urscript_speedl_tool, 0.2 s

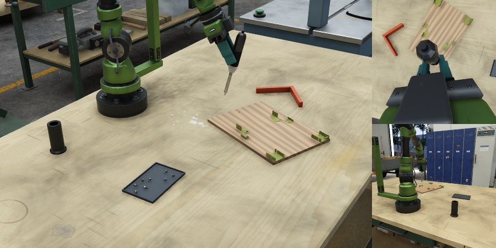R 124 528 1361, 44 89 -13, -26 -1 -97, 28. Camera 1503, -1 48 88, 100 2 0

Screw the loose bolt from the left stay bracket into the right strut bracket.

speedl(in_tool([-0.058, 0.042, -0.035, -0.50, 0.20, 1.01]), a=5)
rq_move(255)
